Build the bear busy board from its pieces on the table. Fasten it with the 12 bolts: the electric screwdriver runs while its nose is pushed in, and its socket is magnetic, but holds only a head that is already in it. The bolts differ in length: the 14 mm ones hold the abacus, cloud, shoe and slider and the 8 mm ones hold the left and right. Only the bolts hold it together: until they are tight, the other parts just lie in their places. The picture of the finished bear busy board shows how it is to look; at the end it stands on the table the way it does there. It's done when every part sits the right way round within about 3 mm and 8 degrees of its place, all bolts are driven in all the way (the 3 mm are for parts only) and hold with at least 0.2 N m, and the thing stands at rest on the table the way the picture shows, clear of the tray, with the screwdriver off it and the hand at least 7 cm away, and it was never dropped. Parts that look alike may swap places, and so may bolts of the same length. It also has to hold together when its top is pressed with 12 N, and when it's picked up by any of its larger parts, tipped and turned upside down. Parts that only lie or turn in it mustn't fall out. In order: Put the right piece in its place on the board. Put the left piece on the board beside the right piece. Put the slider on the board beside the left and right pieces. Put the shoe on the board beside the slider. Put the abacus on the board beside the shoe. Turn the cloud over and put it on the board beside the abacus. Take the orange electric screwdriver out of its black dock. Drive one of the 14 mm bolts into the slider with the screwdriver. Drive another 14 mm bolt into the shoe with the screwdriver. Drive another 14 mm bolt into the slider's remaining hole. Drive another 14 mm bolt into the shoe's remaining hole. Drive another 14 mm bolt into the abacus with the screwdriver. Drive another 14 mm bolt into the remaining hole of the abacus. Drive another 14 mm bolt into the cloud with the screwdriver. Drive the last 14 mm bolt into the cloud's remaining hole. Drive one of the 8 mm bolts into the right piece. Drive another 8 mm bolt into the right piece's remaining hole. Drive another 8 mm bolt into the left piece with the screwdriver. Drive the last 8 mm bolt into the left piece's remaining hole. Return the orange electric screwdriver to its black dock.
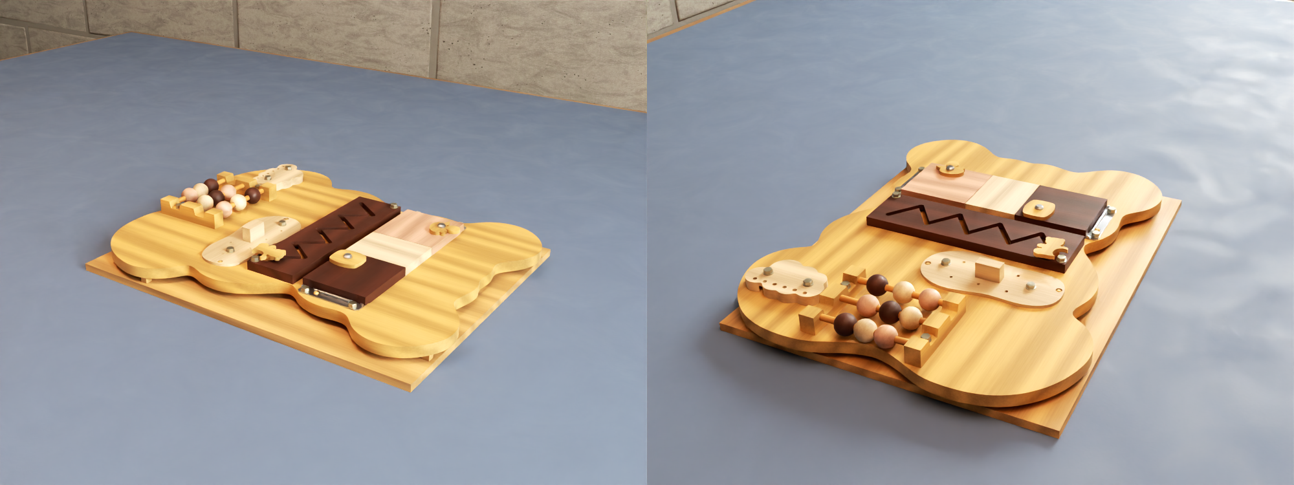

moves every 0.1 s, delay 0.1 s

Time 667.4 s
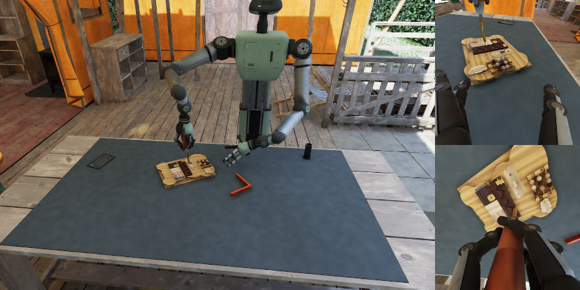C531 R453698581494600495600506498027t500486644i523493644m500530646r477498645e432614651 L513722599410542510511500599126t500576645i523398630m500426647r477398629e628670643

hold
hold
hold
hold
hold
Ri500501501
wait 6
Ri500500499
hold
hold
Ri500501501r500498499
hold
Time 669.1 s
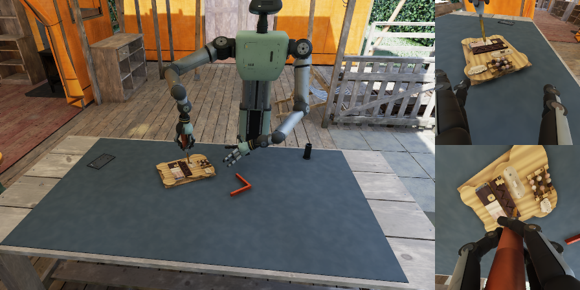C531 R453698581494600495600506498027t500486644i523493643m500530646r477498645e432614651 L513722599410542510511500599126t500576645i523398630m500426647r477398629e628670643

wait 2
Rr500499499
Le504497492
Le508495488
R502497501500502500500 L501499502500499500500
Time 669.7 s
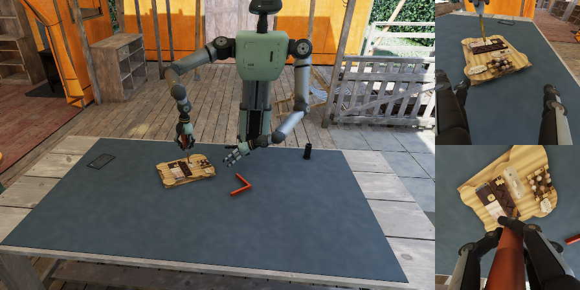C531 R453698581494600495600506498027t500486644i523493644m500530646r477498645e432614651 L513722599410542510511500599126t500576645i523398630m500426647r477398629e630669640

R503497503500506500500r500499500e500494496 L499499506500496500500e505502506
R504496505501511500500e500490494 L496499510500492499500
R506496508501519501500e501489493 L492499516500487499500
R510496512501527501500e502488490 L488498522500481499500
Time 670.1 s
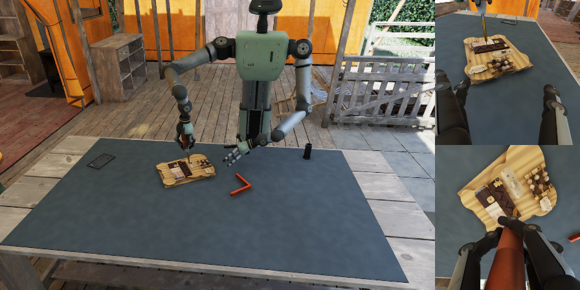C531 R454697582493600496599506485027t500486644i523493644m500530646r477498645e432610649 L511722601410543502502500600126t500576645i523398630m500426647r477398629e633671649

R512496515502536502500e502484488 L484498529499474499500
R512495516502542503500e504482485 L480497534499469499500
R512494515502543503500e505481484 L478498536500468500500
R512496513501540504500i500500499e506483485 L480499533499469501500
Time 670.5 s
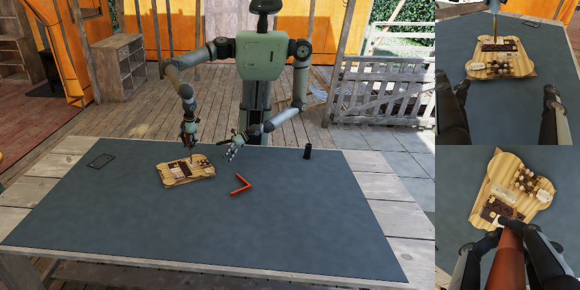C531 R459696588489599504575511435027t500486644i523493644m500530646r477498645e433603644 L503721613416544467464500593126t500576645i523398630m500426647r477398629e626676681

R511501511501534504500e507486485 L484500526499474501500
R510504508501527503500e507488486 L489500518499481501500e467492533
R507506505501518502500i500501501 L494501511499487501500
R506506503500510501500e504498494 L497499508499492500500e486496508
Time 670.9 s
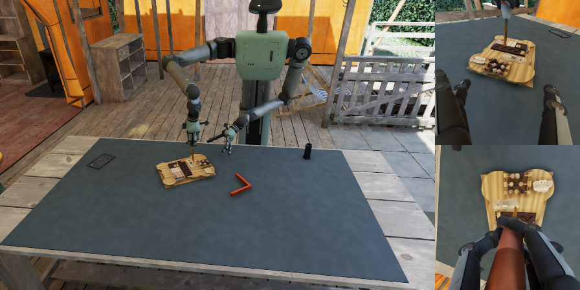C531 R463698592488599511537515408027t500486644i523493643m500530646r477498645e436598639 L497722622431542441435499576126t500576645i523398630m500426647r477398629e613672698

R503505503 L499499504499496500500
R501503502e501497498
hold
hold
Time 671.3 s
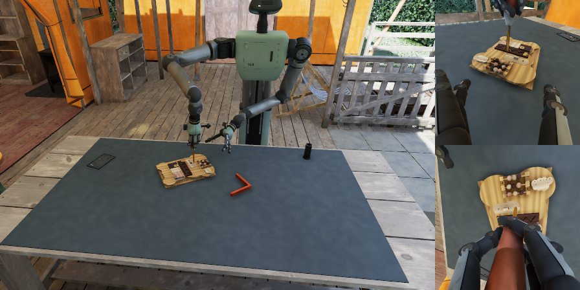C531 R463701593488599512532515406027t500486644i523493644m500530646r477498645e436597638 L496722623435542437431500572126t500576645i523398630m500426647r477398629e611672698

L501499501
hold
hold
hold
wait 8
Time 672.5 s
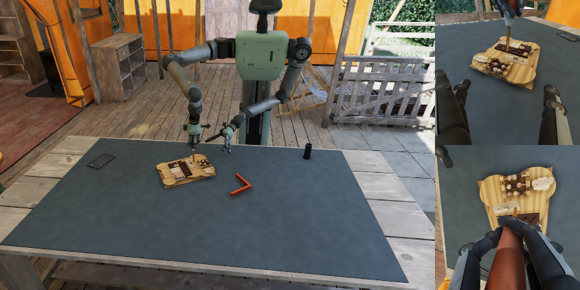C531 R463701593488599511532515406027t500486644i523493644m500530646r477498645e436597638 L496722623435542437431500572126t500576645i523398630m500426647r477398629e611672698

hold
hold
hold
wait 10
Ri500499500
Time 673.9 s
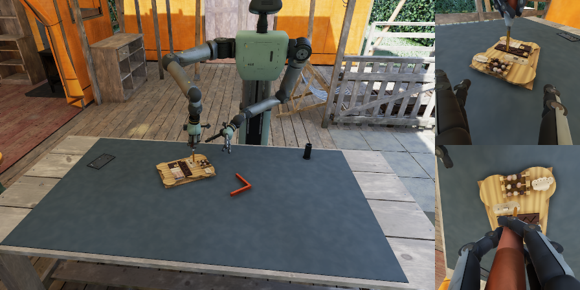C531 R463701593488599511532515406027t500486644i523493644m500530646r477498645e436597638 L496722623435542437431500572126t500576645i523398630m500426647r477398629e611672698

hold
hold
hold
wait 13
R501499500501500501500
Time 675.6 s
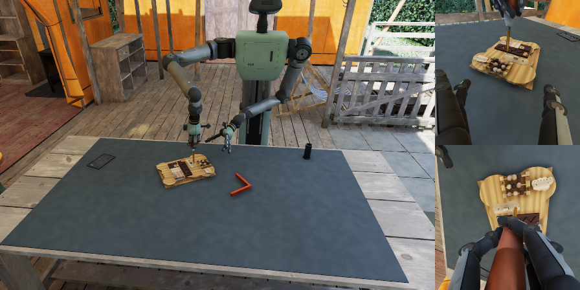C531 R463701593488599511532515406027t500486644i523493644m500530646r477498645e436597638 L496722623435542437431500572126t500576645i523398630m500426647r477398629e611672698

R498501496504500502500e511498485
R496504492507500503500e519496475 Le500501499
R500505489508500503500i500499499
R503505490507500503500e525501473
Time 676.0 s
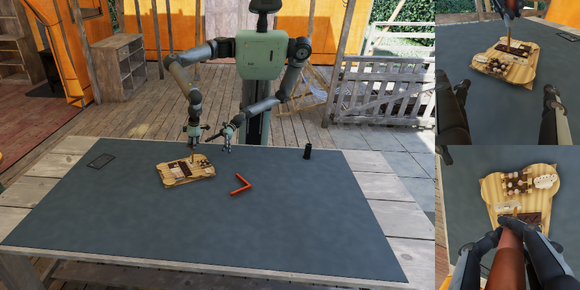C531 R462703590485597519531523408027t500486644i523493644m500530646r477498645e443597629 L496722624435542437431500572126t500576645i523398630m500426647r477398629e611672698

R503502494504500502500 Le499500499
R501502499e508497491
R500502502
R501499500e504494496
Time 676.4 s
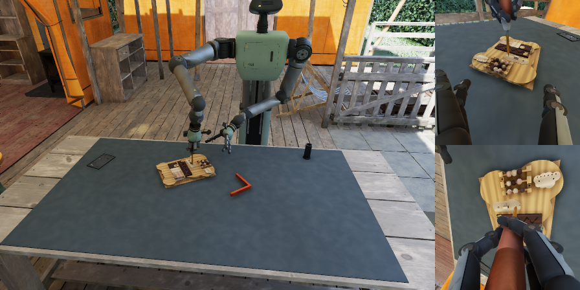C531 R462705588483595525531529409027t500486644i523492644m500530646r477498645e448596624 L496722623435542437431500572126t500576645i523398630m500426647r477398629e611671698

R502500501 Le499502500
R503499498e504496495
R502498499i500501500
hold
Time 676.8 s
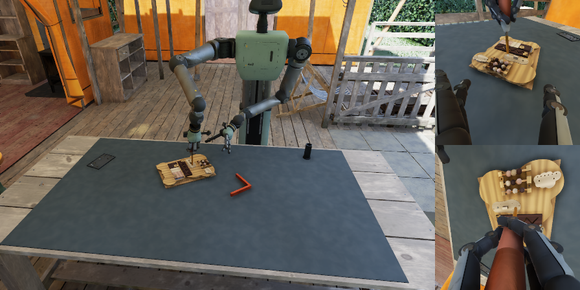C531 R462706587483595525531529409027t500486644i523492644m500530646r477498645e449594623 L496722623435542437431500572126t500576645i523398630m500426647r477398629e611671698

hold
R500498503499500500500
R499499507497500499500
R499499510494500498500
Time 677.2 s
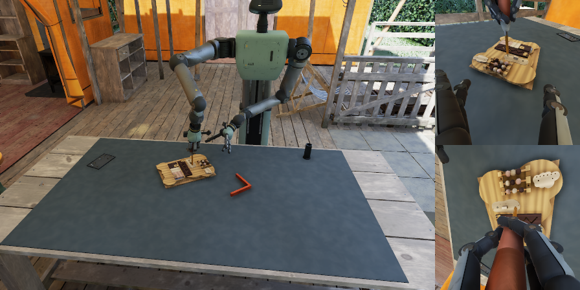C531 R462705588483596523531528409027t500486644i523493644m500531646r477498645e447594625 L496722623435542437431500572126t500576645i523398630m500426647r477398629e611671698

R497498512491500497500
R496497512491500497500
R498497508494500498500
hold
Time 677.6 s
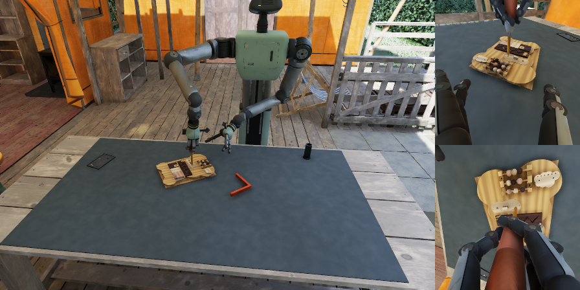C531 R461706592487598512532516406027t500486644i523493644m500531646r477498645e438593635 L496722624435542437431500572126t500576645i523398630m500426647r477398629e611671698

hold
hold
hold
hold
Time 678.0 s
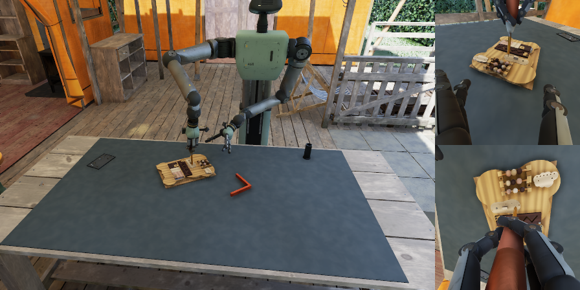C531 R461706592487599511532515406027t500486644i523493644m500531646r477498645e438593635 L496722623435542437431500572126t500576645i523398630m500426647r477398629e611671698

hold
hold
hold
hold
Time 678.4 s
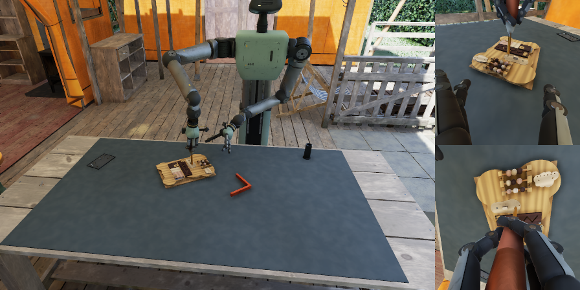C531 R461706592487599511532515406027t500486644i523493644m500531646r477498645e438593635 L496722624435542437431500572126t500576645i523398630m500426647r477398629e611671698

hold
Ri500500501
hold
hold
hold
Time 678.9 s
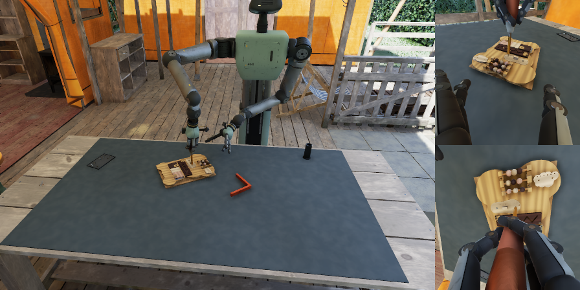C531 R461706592487599511532515406027t500486644i523493645m500531646r477498645e438593635 L496722624435542437431500572126t500576645i523398630m500426647r477398629e611671698

Ri500499499
hold
hold
hold
Ri500501500
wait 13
Ri500501501
R501499501
R501501501
R501503501
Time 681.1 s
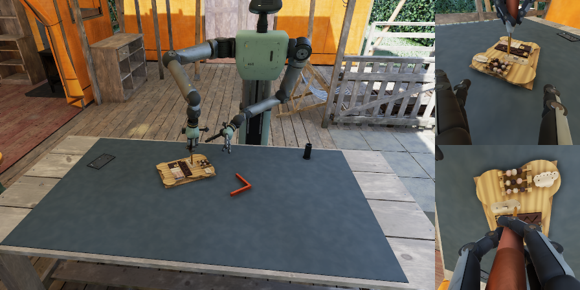C531 R461706592487599511532515406027t500486644i523493644m500531646r477498645e438593635 L496722624435542437431500572126t500576645i523398630m500426647r477398629e611671698

R501504501
R501504501
R501503501i500499500
R501504501
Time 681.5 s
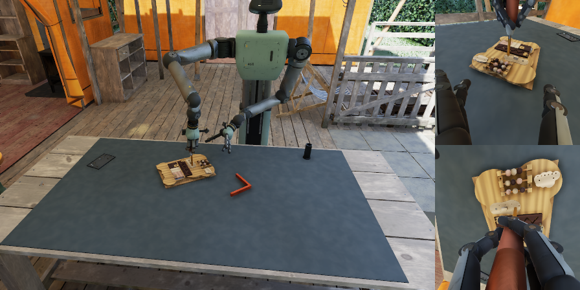C531 R461708592487599511532515406027t500486644i523493644m500531646r477498645e438594634 L496722624435542437431500572126t500576645i523398630m500426647r477398629e611671698

Ri500501500
hold
R501503502
hold
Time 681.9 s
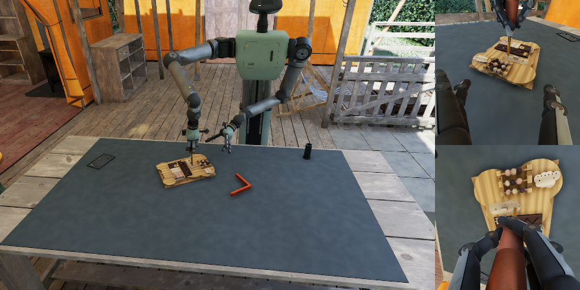C531 R461708592487599511532515406027t500486644i523493644m500530646r477498645e439595634 L496722624435542437431500572126t500576645i523398630m500426647r477398629e611671698

hold
hold
R501503501
hold
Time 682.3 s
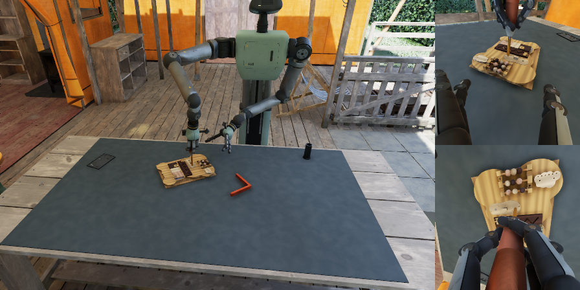C531 R461709592487599511532514406027t500486644i523493644m500530646r477498645e439595634 L496722624435542437431500572126t500576645i523398630m500426647r477398629e611671698

R501503501i500501501
hold
R501503502
hold
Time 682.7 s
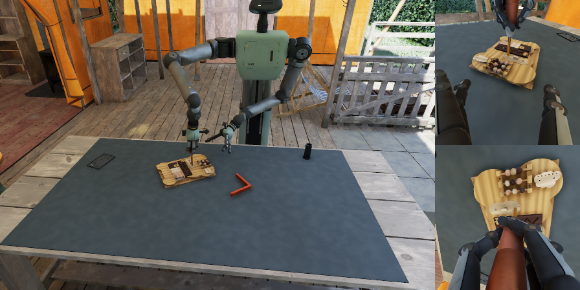C531 R461709592487599511532515406027t500486644i523493644m500530646r477498645e439595634 L496722624435542437431500572126t500576645i523398630m500426647r477398629e611671698

hold
R501504501
hold
R501503502
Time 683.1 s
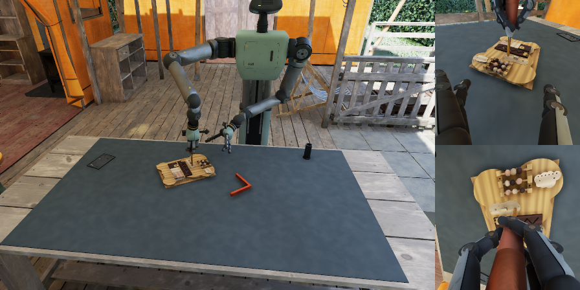C531 R461709592487599511532515406027t500486644i523493644m500530646r477498645e439595634 L496722624435542437431500572126t500576645i523398630m500426647r477398629e611671698

hold
hold
hold
R501504502
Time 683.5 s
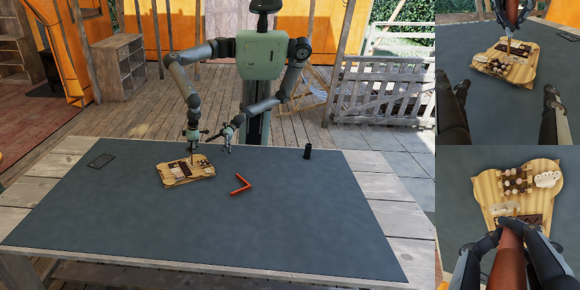C531 R461709592487599511532515406027t500486644i523493644m500530646r477498645e439595634 L496722624435542437431500572126t500576645i523398630m500426647r477398629e611671698

hold
hold
hold
hold
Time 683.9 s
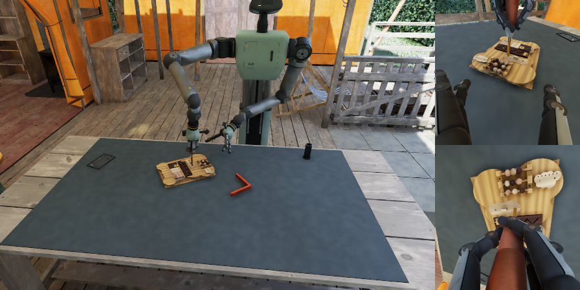C531 R461709592487599511532514406027t500486644i523493644m500530646r477498645e439595634 L496722624434542437431500572126t500576645i523398630m500426647r477398629e611671698

hold
hold
hold
hold
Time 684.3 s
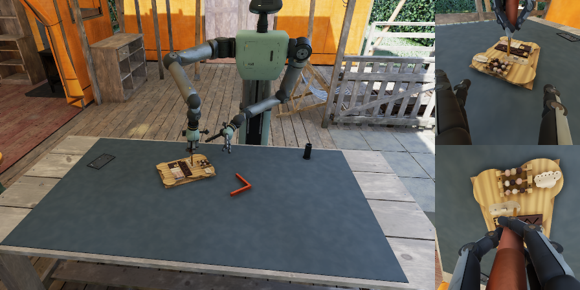C531 R461709592487599511532514406027t500486644i523493644m500530646r477498645e439595634 L496722624435542437431500572126t500576645i523398630m500426647r477398629e611671698

R501504501
hold
R501503502
hold
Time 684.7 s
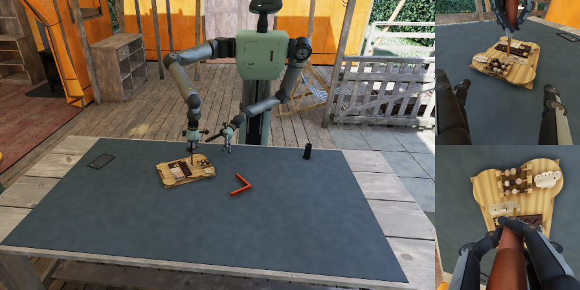C531 R461710592487599511532515406027t500486644i523493644m500530646r477498645e439595634 L496722624434542437431500572126t500576645i523398630m500426647r477398629e611671698

hold
R501504502
hold
hold
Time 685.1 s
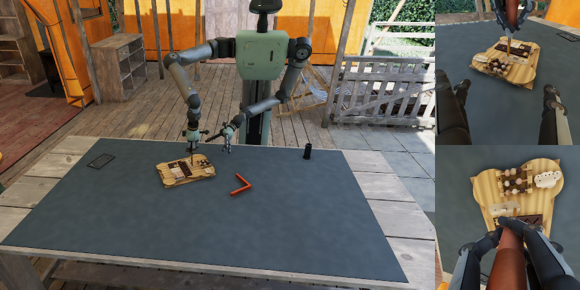C531 R461710592487599511532514406027t500486644i523493644m500530646r477498645e439595634 L496722624435542437431500572126t500576645i523398630m500426647r477398629e611671698

hold
hold
hold
hold
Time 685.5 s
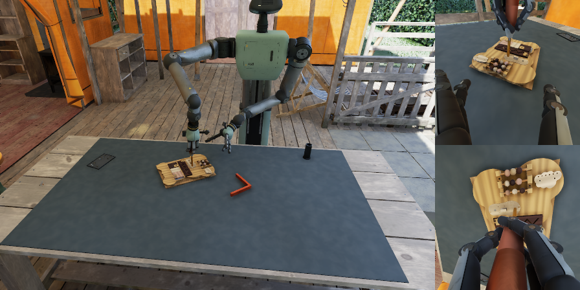C531 R461710592487599511532514406027t500486644i523493644m500530646r477498645e439596634 L496722624435542437431500572126t500576645i523398630m500426647r477398629e611671698

hold
R501504502r500497499
Rr500499499
hold
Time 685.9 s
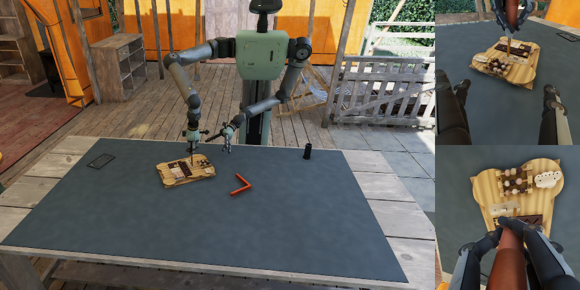C531 R461710592487599511532514406027t500486644i523493644m500530646r477497645e439596634 L496722624434542437431500572126t500576645i523398630m500426647r477398629e611671698

hold
hold
hold
Ri500501500
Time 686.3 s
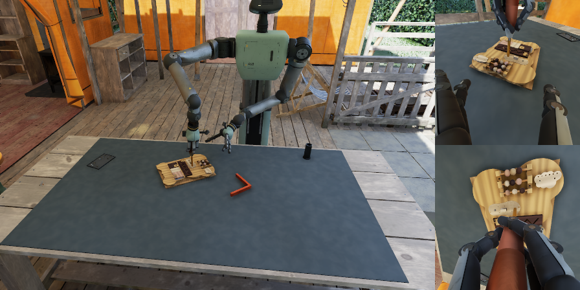C531 R461710592487599511532514406027t500486644i523493644m500530646r477497644e439596634 L496722624435542437431500572126t500576645i523398630m500426647r477398629e611671698

R500503502i500501500
Ri500500501
R501504502
hold
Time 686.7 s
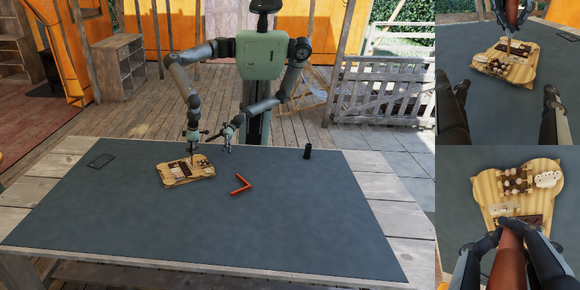C531 R461710592487599511532514406027t500486644i523493644m500530646r477497644e439596634 L496722624435542437431500572126t500576645i523398630m500426647r477398629e611671698

Ri500500499
Ri500499499r500500501
hold
hold
Ri500501500r500499499
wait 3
